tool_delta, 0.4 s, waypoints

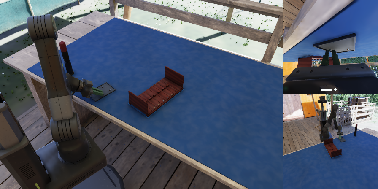R -255 935 1019, 74 62 27, -34 0 94, 10. Base. Camera 958, -1 68 73, 100 2 0

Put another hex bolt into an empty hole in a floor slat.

R504501502 B500500500
